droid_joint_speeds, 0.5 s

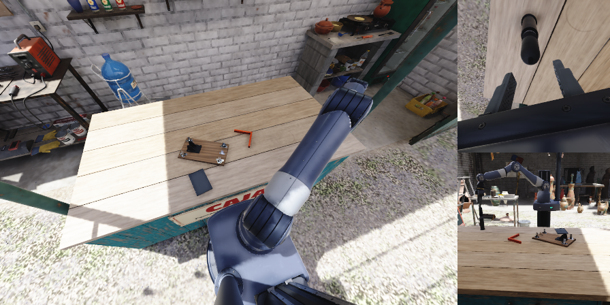R joints 58 64 37 0 69 -4, 418 -574 1013, 9 -13 -99, 81 58 0, 56. Torso joints 590. Base. Camera 9 129 1604, 54 -17 -82, -31 -95 0

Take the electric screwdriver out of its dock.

[0.01, 0.11, 0.05, 0.02, -0.15, -0.01, 0.56, 0.000, 0.000, 0.000, 0.000]
